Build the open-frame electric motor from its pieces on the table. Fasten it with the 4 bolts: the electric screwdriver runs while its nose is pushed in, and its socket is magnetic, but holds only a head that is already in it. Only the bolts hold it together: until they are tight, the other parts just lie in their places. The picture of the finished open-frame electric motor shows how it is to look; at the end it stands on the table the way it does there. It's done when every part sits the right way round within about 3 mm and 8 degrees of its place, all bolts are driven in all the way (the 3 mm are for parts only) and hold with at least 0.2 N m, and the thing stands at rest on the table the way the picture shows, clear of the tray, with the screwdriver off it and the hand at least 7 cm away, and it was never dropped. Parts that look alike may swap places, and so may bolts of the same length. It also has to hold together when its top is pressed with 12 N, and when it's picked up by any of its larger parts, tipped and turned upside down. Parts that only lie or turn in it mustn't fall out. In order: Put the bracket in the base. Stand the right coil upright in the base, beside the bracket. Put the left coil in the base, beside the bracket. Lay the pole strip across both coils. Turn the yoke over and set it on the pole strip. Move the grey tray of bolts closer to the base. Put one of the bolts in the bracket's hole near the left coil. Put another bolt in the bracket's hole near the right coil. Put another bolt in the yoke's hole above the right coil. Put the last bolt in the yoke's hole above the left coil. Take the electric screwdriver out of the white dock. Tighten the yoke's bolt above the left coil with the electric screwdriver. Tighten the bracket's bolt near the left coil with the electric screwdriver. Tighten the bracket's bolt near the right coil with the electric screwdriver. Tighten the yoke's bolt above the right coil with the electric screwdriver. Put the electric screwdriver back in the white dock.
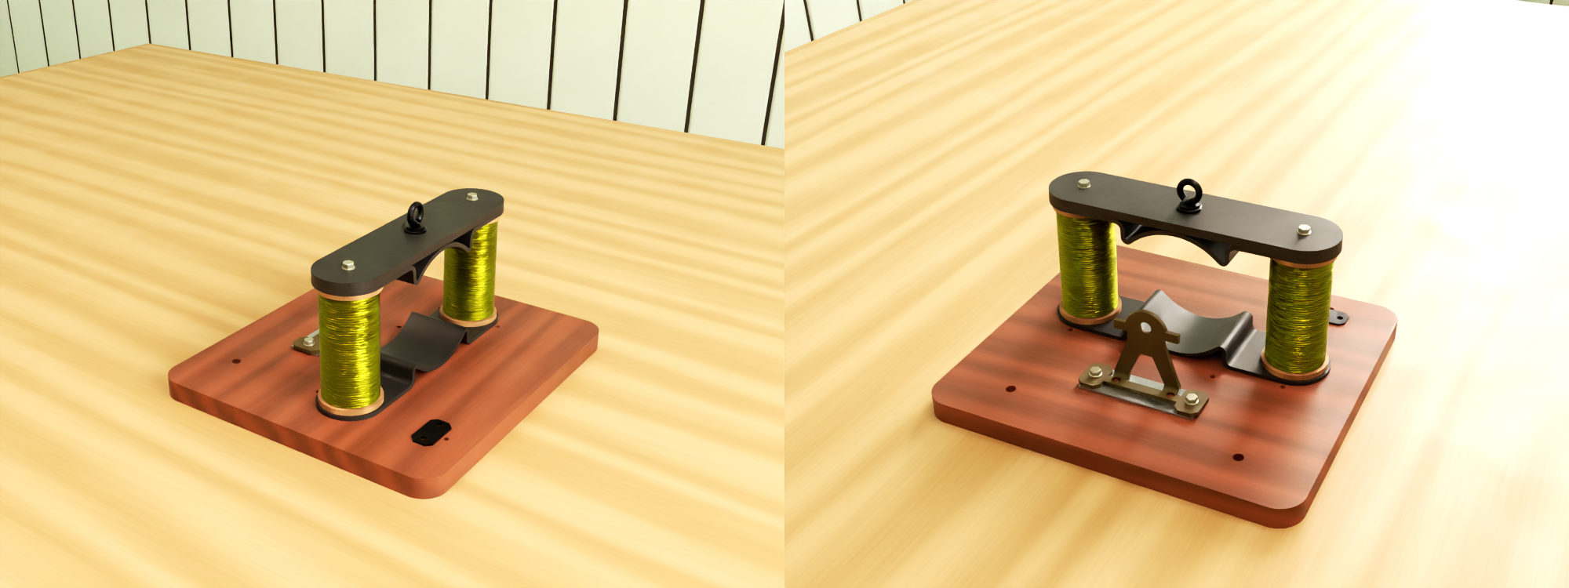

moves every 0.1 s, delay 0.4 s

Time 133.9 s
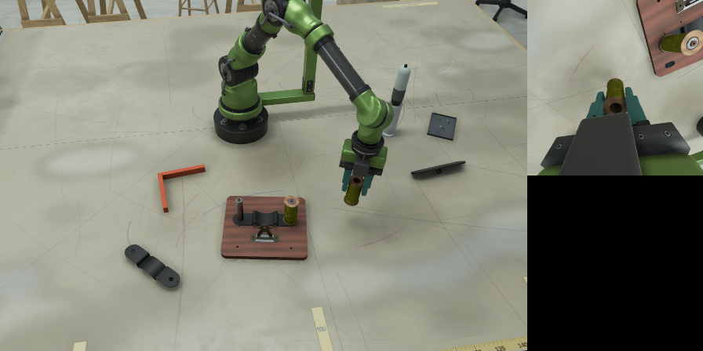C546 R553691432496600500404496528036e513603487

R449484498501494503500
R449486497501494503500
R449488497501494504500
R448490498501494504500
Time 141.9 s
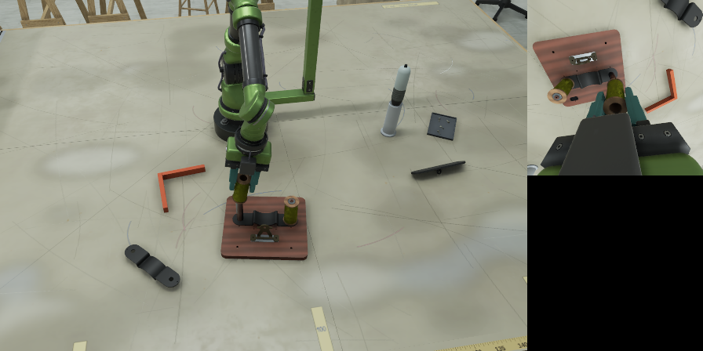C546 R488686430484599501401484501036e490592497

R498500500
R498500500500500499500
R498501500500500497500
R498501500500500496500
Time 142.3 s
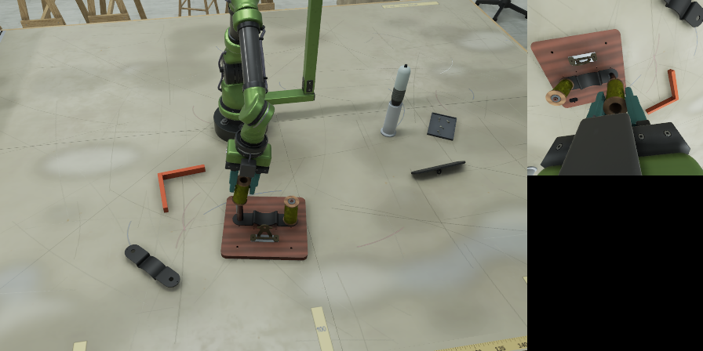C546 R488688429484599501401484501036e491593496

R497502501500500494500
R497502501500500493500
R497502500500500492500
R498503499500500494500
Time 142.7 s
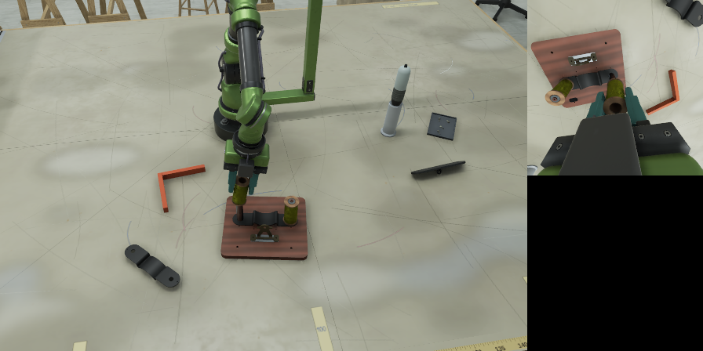C546 R488688429486599501401486501036e490593496

R499504499500500496500
R500503500
hold
hold
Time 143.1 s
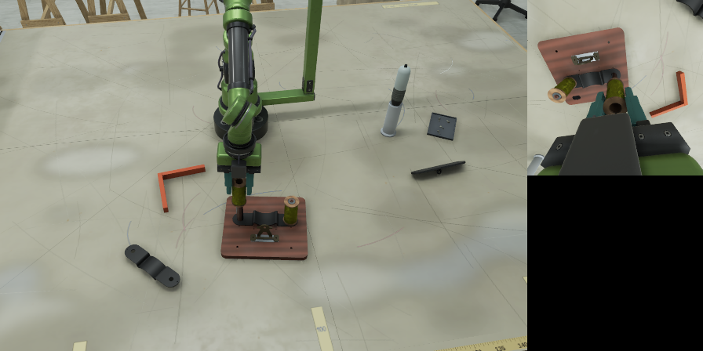C546 R486689429498600500400498501036e487593496

hold
hold
hold
hold
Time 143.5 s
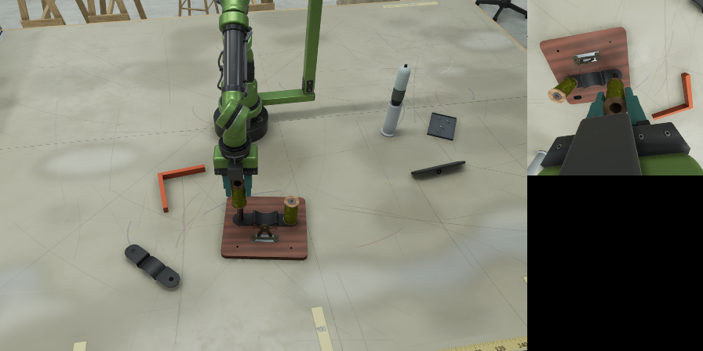C546 R486691429501600500400501501036e487593496

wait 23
R500501500
R500505500
R500511500
R500518500
R500523500
R500524500
R500521500
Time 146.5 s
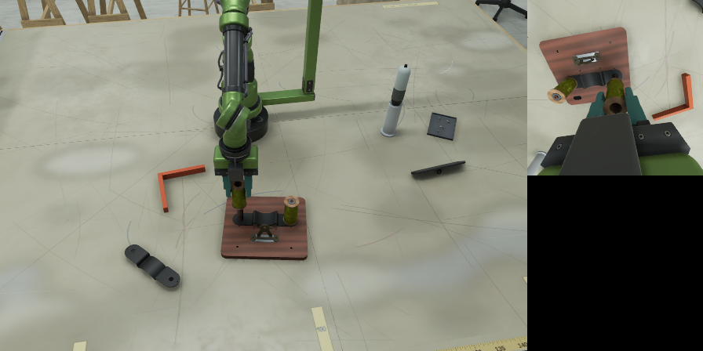C546 R486692429500600500400500501036e487593494

R500514500
R500508500
R500503500
hold
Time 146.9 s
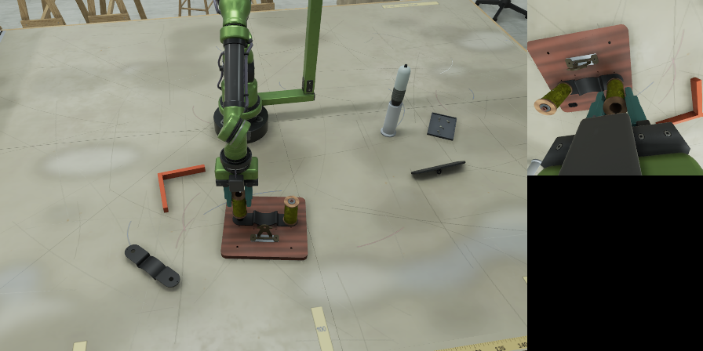C546 R486702429501600500400501501036e487596489

hold
hold
hold
hold
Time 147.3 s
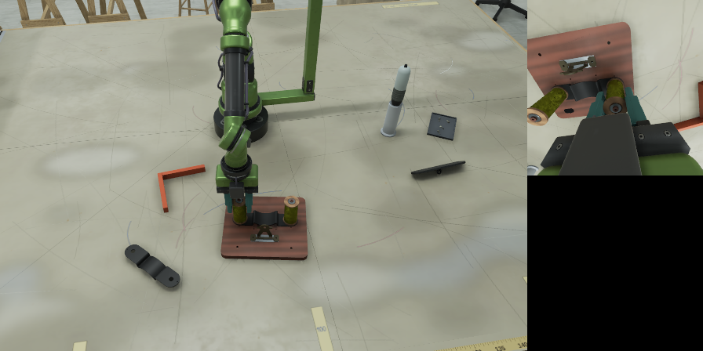C546 R486705429501600500400501501036e487597487

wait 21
R500500500500500500516
hold
hold
hold
hold
hold
hold
hold
hold
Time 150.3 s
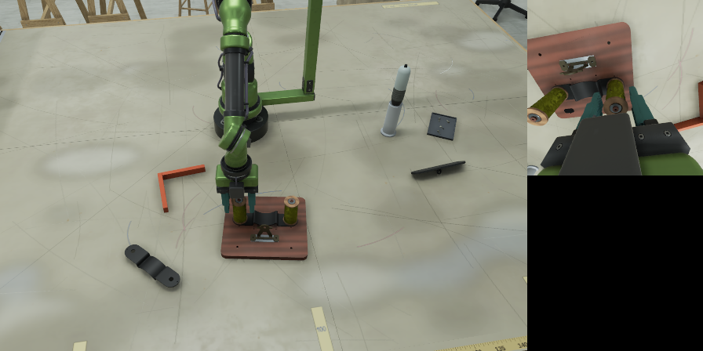C546 R486705429501600500400501501052e487597487

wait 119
R500497500
R500492500
R500484499
R500476500
R498472499500498500500
R493471495500494500500
R482477488500490500500
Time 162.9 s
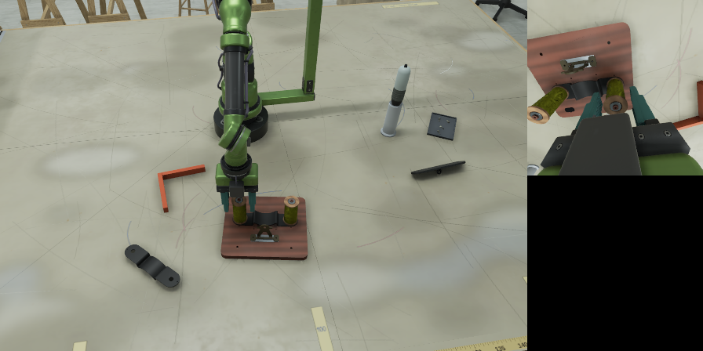C546 R486704429501600500400501501052e487596488

R470488481500485500500
R462500476500481500506
R459509472500479500500
R457515470500478500500
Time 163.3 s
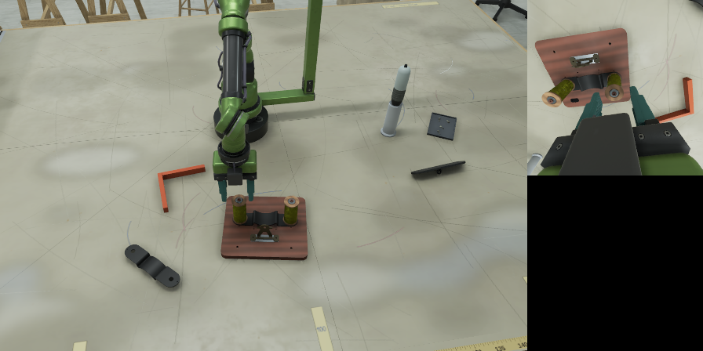C546 R485692428501600500400501497052e486593494

R456518470500477500500
R456520471499477500500
R458522472499477501500
R460524474499478501500
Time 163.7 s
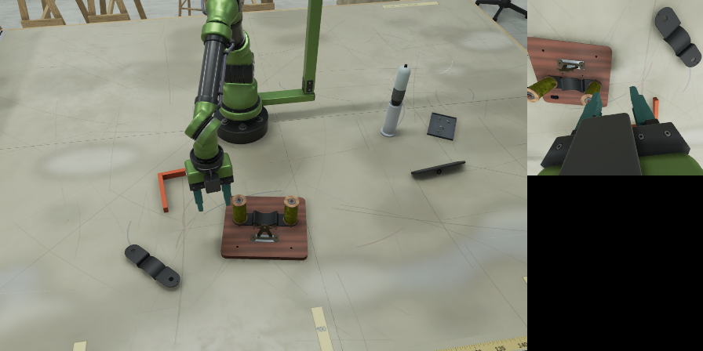C546 R467692417501600501406501467052e478600483

R463525475499479500500
R469524479499483500500
R477522484499488501500
R485518489499493501500
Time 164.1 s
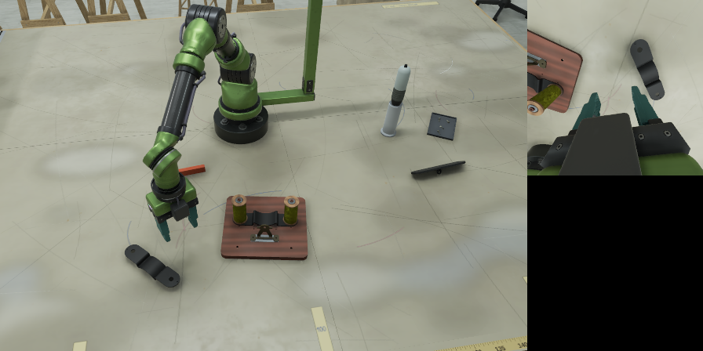C546 R449701405500600501422501437058e468612470

R493513494499497500500
R498508498
hold
hold
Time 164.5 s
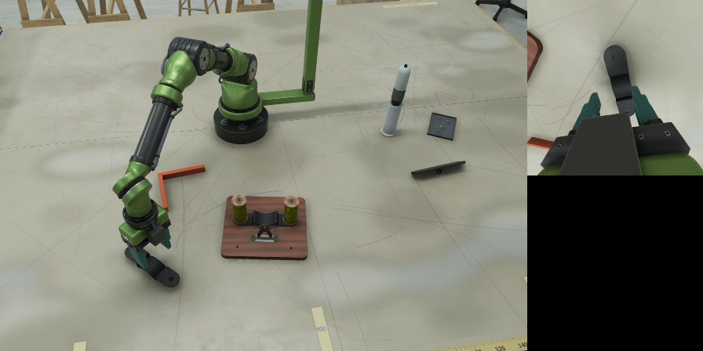C546 R436711397500600501438500422058e460624464

hold
hold
hold
hold
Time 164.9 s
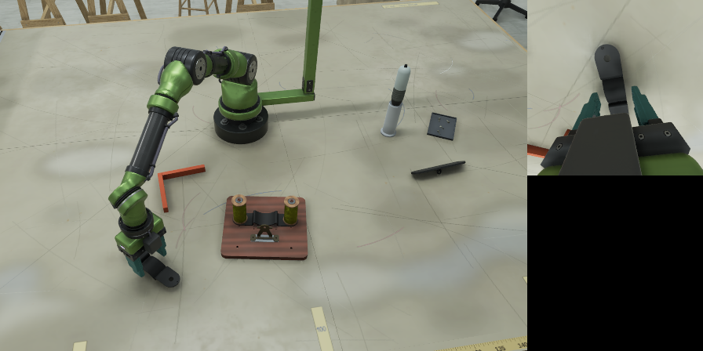C546 R435714396500600500439500421058e460625463

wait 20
R500502500
R500507500
R500510500
R500510500
R500508500
hold
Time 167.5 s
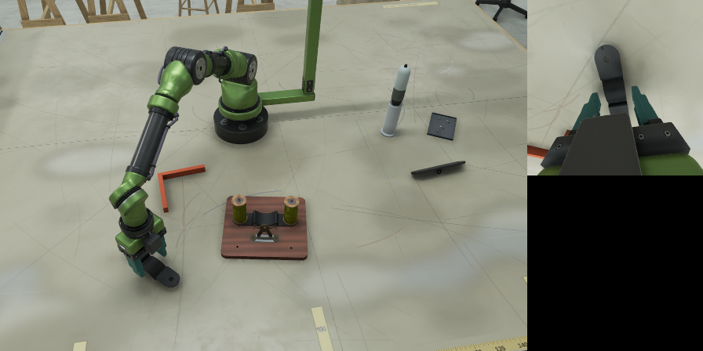C546 R435715396500600500439500421058e460625463

hold
R500499500500499500460
R500499500500499500460
R500500500500500500460
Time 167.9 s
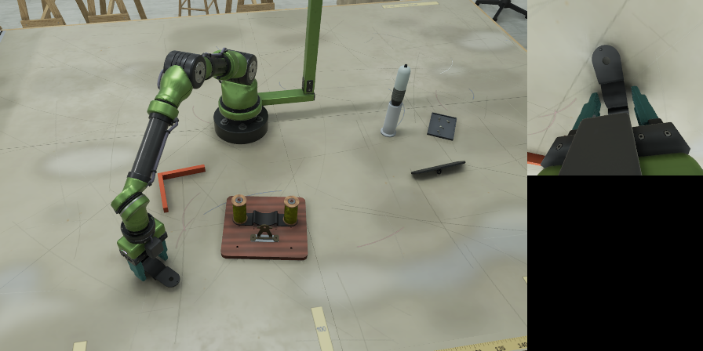C546 R435718396500600500439500421058e459627462

hold
hold
R500500500500500500460
R500500500500500500490
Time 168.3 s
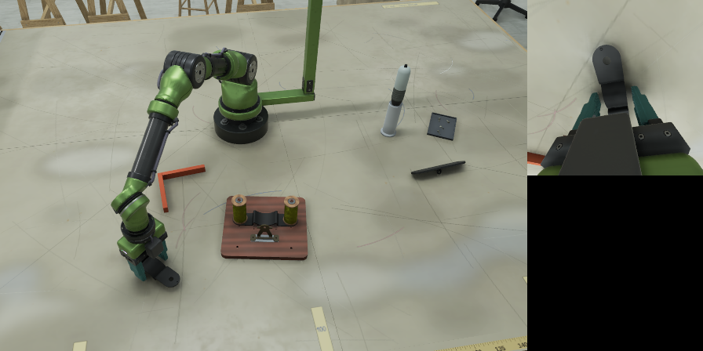C546 R435718396500600500440500420058e459627462

R500500500500500500490
R500500500500500500490
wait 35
R500496500
R501492500
R505485501
R511480504500498500500
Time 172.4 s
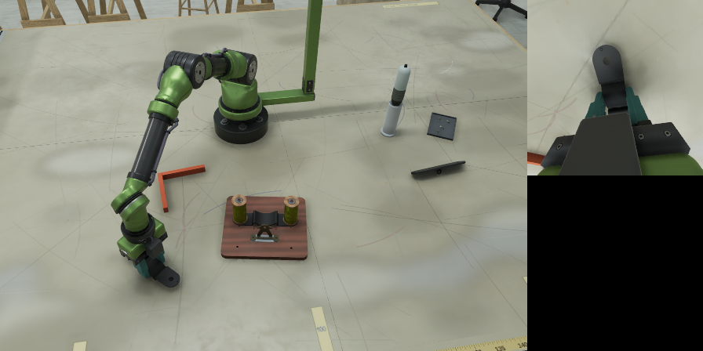C546 R435718396500600500440500420039e459627462

R519476510501495500500
R528476515502492500500
R536476518503490500500
R540475521503489500500
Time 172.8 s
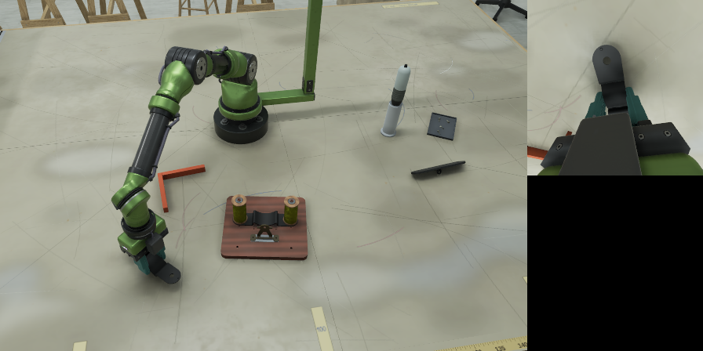C546 R438712397500600500440500420039e461623464

R542476521503489499500
R542478520503489499500
R542479519504489499500
R542480520504489499500
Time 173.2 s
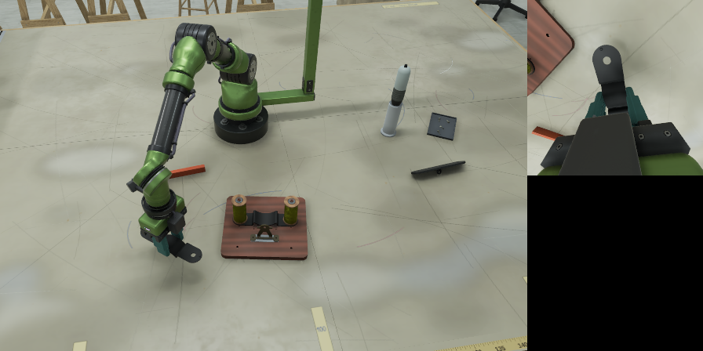C546 R452702404500600503452502412039e468611471

R542482521503488499500
R544484522503488499500
R545487523503489498500
R544491523503489498500
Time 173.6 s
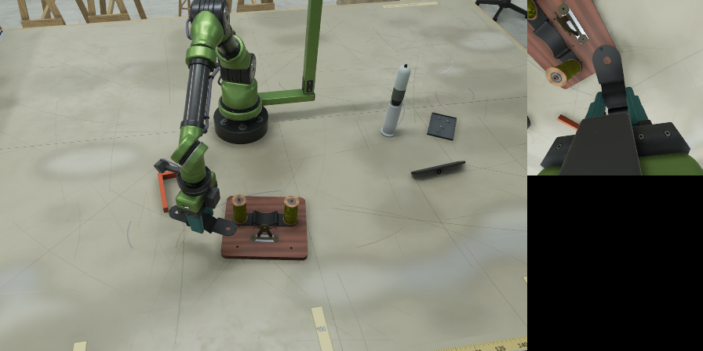C546 R468693412500600507465506406039e474604477

R540499521503490498500
R536508517502491498500
R526516512502493499500
R516520507501496500500
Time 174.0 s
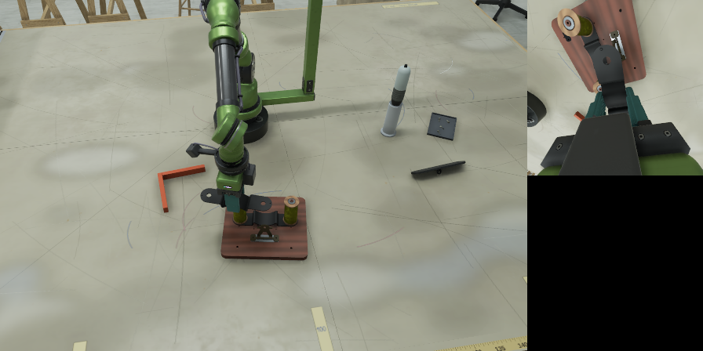C546 R487687421500599511482511402039e480598485

R507517503501498499500
R503512501
R500506500500500500500
hold
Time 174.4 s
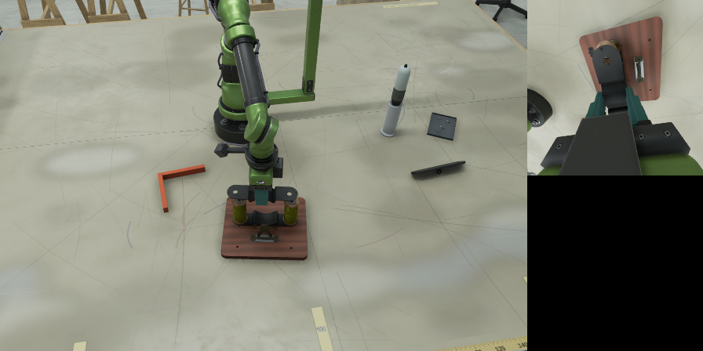C546 R501692428500599514495514401039e484597486

hold
hold
hold
R500500500
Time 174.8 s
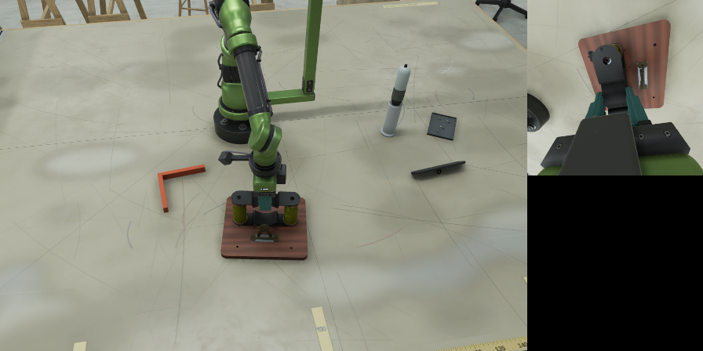C546 R502696428501599514496514401039e485599484

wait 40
R500501500
R500503500
R500504500
R500504500
R500503501
R499501502
R500500502
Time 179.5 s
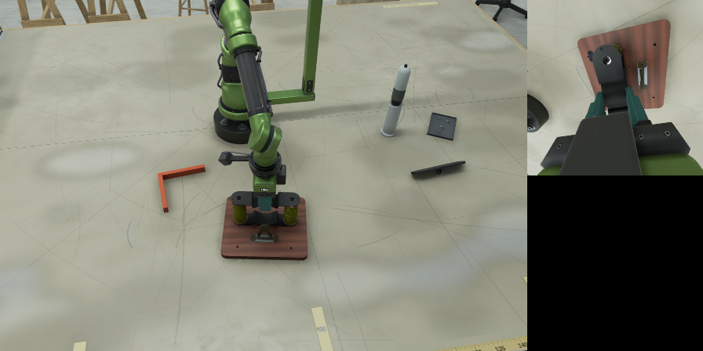C546 R502697428501599514496514401039e485599484

R500500502
R501501502498500500500
R500501501494500500500
R500501501492500500500
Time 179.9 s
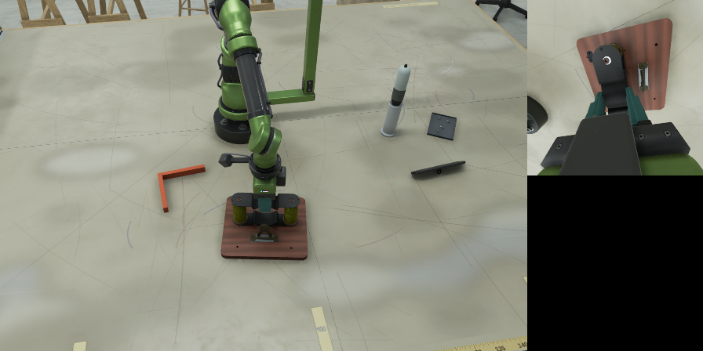C546 R502698429501599514496514401039e485599483

R499500500491500500500
R500500500494500500500
R501500500
hold
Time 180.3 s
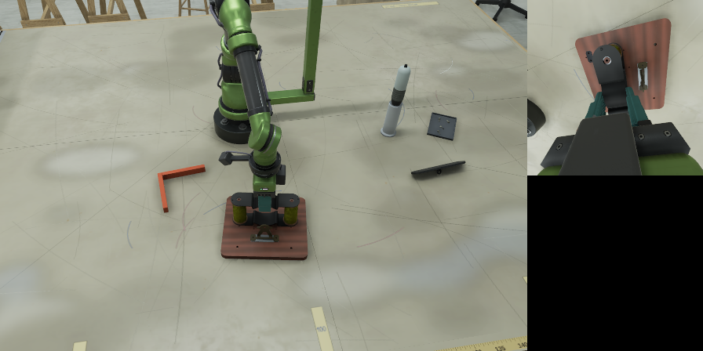C546 R502699429501600508495508400039e485597487

R500500500
R500500500500500500500
hold
hold
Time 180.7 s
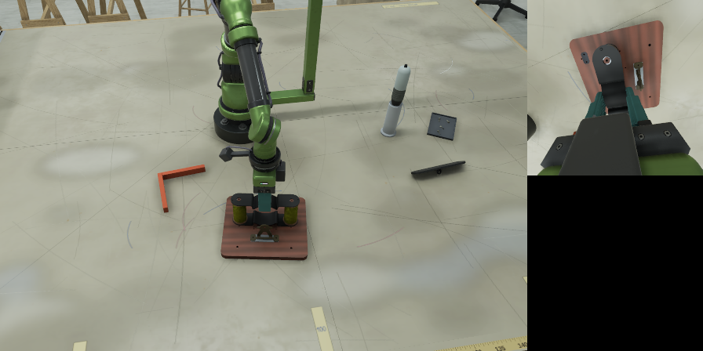C546 R502699429500600501495501400039e485596489

hold
hold
hold
hold
hold
hold
hold
hold
hold
R500500500
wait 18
R500501500500500500517
hold
hold
hold
hold
hold
hold
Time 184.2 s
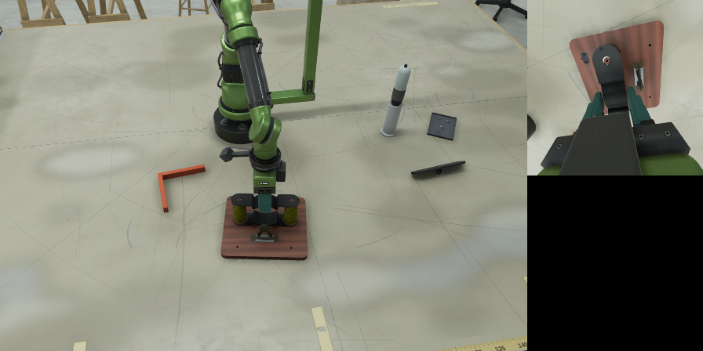C546 R502699429500600501496501400056e485596489

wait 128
R500497500
R500491500
R503484500500501500500
R508477502500503500500
R518476504500509500500
R530480507500518500500
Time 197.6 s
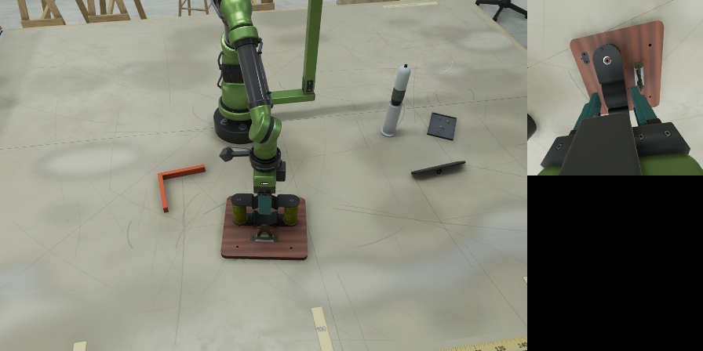C546 R502697429500600501496501400056e485595490

R539486509500525500500
R544491510500529500500
R546495511500531500496
R547499512500531500500
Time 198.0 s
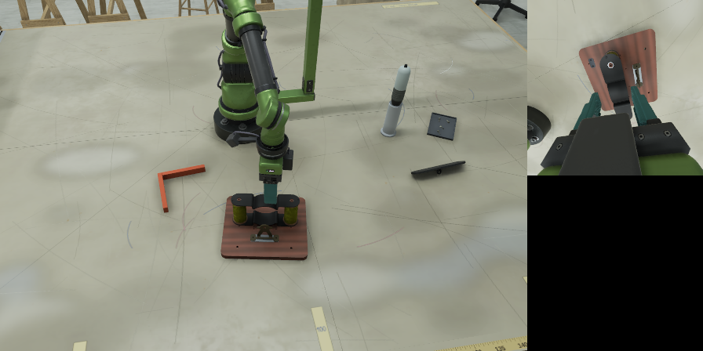C546 R510688430500600500481500402056e488593495

R546501512500531500491
R546502512500532500500
R546503511500532500496
R547505511500531500500
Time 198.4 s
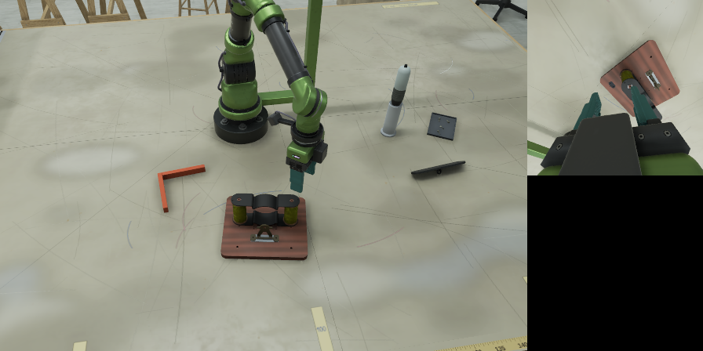C546 R527685434500600500445500416056e492593495

R547506511500531500495
R546507511500532500500
R545507511500532499494
R546507511499531499500
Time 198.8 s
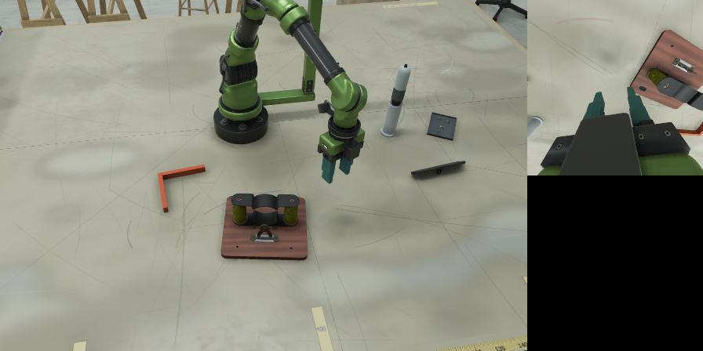C546 R547686439500600500413500450043e501596493

R546507512499531500500
R546507512500531500500
R545508513500532499500
R543510515500532499500
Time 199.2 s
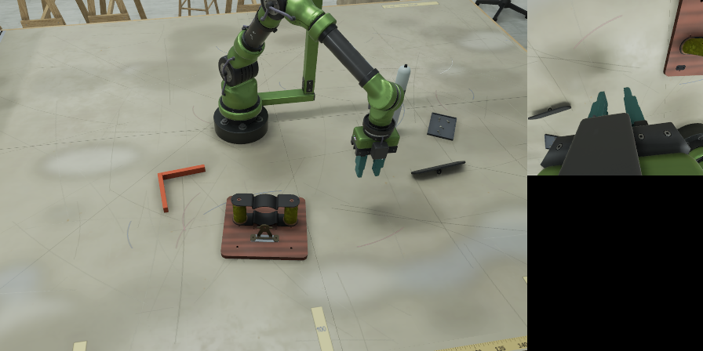C546 R570690444500600500400500501032e516602491

R542510515499531500500
R543511514499531500500
R543513515500531500500
R542516517500531499500
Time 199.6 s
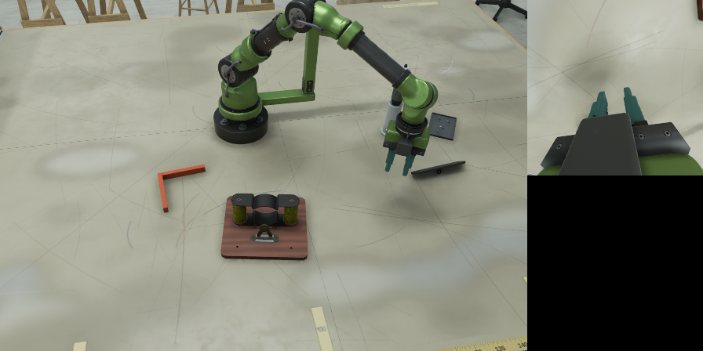C546 R587693449500600500409500541032e526608491

R539518520499530499500e525532506
R534519523499527500500e520530504
R526519525500521500500
R515517523500514499500e507510504
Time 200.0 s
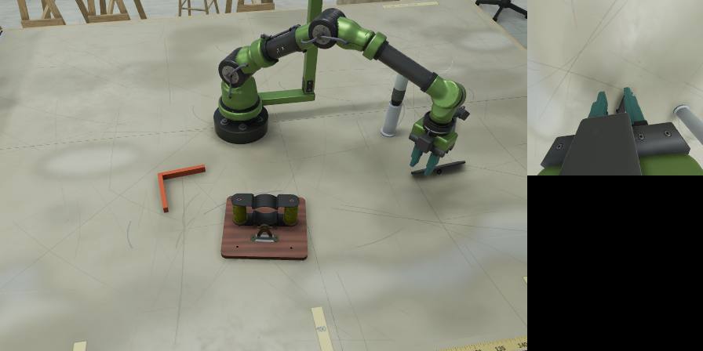C546 R608699457499600500442499582032e543623494

R506513519500507499500
R501508513e497495499
R499505508
R499502502
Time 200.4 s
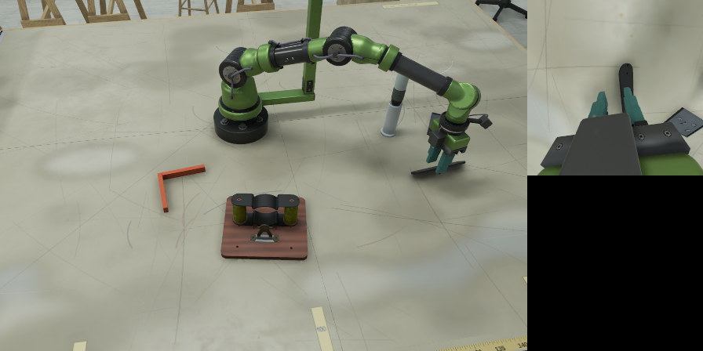C546 R619706466499600500469500595032e549633496

R500500501500500500500
hold
hold
hold
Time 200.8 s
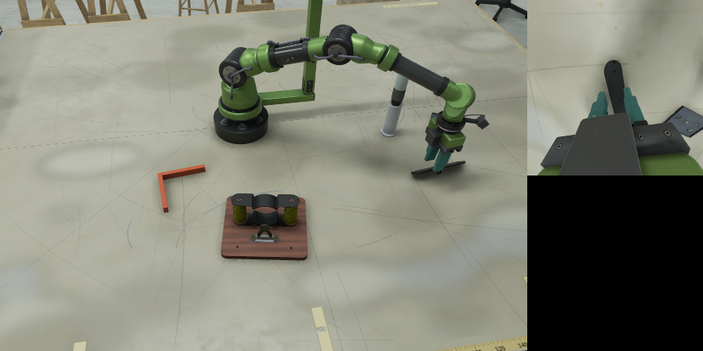C546 R619710470500600500473500596032e549632496

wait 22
R500503500
R500507500e499502496
R500511500
R500514500500501500500
R500512500
R500508500e499502496
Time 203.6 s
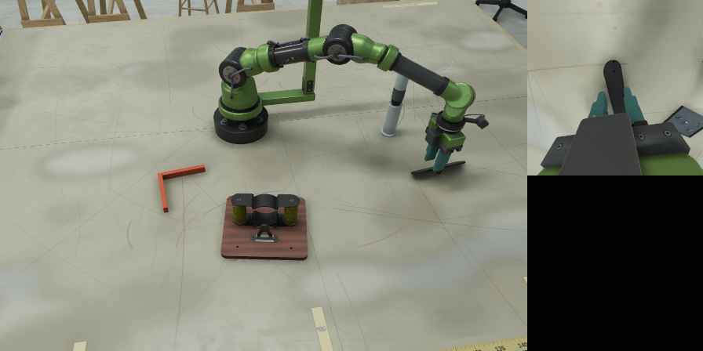C546 R620710471500600500473500596032e549632495

R500504501
R499501503
R499496505
R499493505
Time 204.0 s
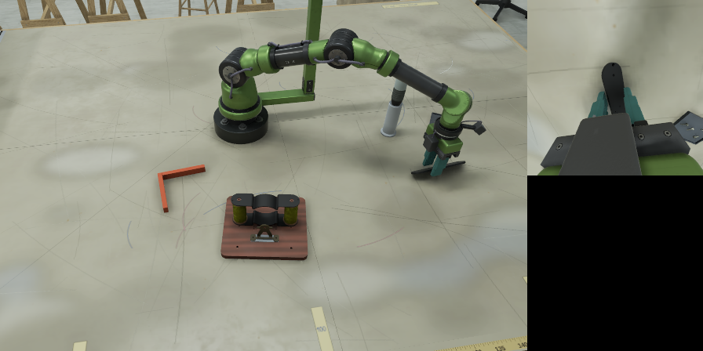C546 R619715471500600500474500596032e549634494

R498493506
R498494507
R498496507
R499498505
